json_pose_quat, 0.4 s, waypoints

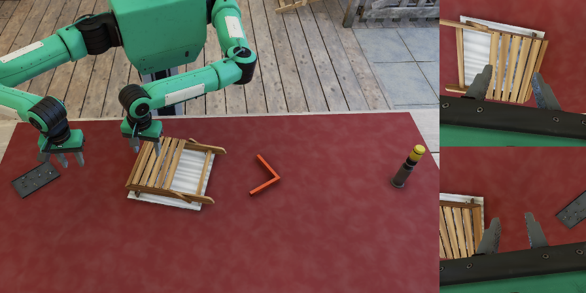R 512 -437 253, 0 1 -100, -32 -95 -1, 38. L 548 -219 244, 0 0 -100, -58 -82 -1, 60. Base. Camera 1295 -309 1136, -58 26 -77, 40 91 1
{"right": {"position": [0.512, -0.437, 0.253], "rotation": [0.005, -0.987, 0.163, 0.002], "gripper": 0.038}, "left": {"position": [0.548, -0.219, 0.244], "rotation": [0.003, -0.953, 0.302, -0.002], "gripper": 0.060}, "base": [0.000, 0.000, 0.000]}

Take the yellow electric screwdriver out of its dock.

{"right": {"position": [0.514, -0.433, 0.254], "rotation": [0.003, -0.987, 0.162, 0.003]}, "left": {"position": [0.550, -0.215, 0.244], "rotation": [0.000, -0.953, 0.302, -0.001]}, "base": [0.037, 0.066, 0.001]}
